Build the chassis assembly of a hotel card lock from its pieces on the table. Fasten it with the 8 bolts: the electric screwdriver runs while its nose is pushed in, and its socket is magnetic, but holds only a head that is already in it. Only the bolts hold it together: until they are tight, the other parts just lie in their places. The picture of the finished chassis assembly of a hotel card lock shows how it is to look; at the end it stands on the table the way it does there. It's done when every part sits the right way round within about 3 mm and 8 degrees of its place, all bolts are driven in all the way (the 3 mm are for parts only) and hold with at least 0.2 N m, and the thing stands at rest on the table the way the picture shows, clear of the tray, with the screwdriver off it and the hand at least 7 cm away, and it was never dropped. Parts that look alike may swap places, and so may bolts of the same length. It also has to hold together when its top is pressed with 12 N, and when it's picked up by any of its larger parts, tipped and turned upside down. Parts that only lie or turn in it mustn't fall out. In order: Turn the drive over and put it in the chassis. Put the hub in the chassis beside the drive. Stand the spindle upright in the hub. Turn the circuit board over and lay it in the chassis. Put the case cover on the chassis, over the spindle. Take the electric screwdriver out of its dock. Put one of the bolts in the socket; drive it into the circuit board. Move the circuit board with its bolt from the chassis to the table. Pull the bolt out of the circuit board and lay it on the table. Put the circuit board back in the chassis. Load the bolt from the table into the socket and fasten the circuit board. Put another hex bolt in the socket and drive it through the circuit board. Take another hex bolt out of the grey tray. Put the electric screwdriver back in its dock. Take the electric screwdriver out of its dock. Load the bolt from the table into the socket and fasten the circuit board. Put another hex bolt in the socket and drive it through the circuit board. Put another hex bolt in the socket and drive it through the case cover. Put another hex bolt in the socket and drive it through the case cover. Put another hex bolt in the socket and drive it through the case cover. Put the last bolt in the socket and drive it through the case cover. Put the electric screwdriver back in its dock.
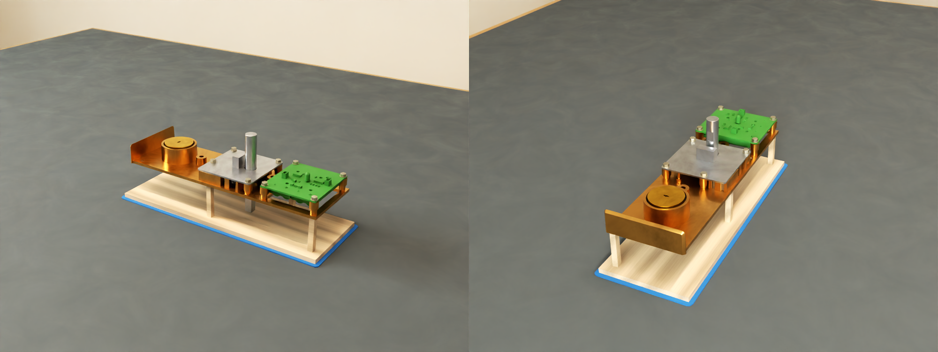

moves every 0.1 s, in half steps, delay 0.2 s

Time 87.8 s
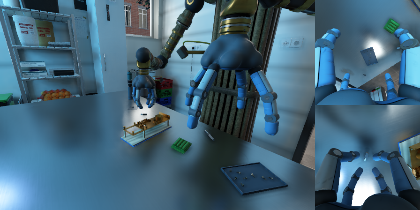C518 R480568459500600500453500412053t500459679i534500679m500532679r466500679e510510559 L541532338500600501440499580195t500610679i610500679m500390679r390500679e645476343

R503516506500522500500t500509495i482500492m500482492r518500492
R501516504500516500500t500518490i470500484m500471484r530500484
R502514502500508500500t500524488i466500479m500467479r534500479
R500512502500504502500t500515492i479500487m500480487r521500487
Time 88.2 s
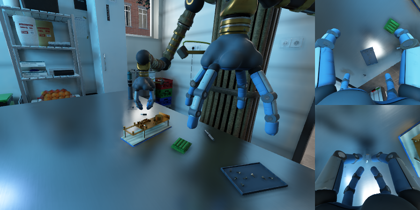C518 R480572460501600500437501423031t500470676i521500674m500520674r479500674e515513558 L541532338500600501440499580195t500610679i610500679m500390679r390500679e645476343

Rt500504499i491502495m500490494r509502495
R501502504500500500500t500487510i522503512m500521511r478503512
Rt500487509
Ri519502509r481502509
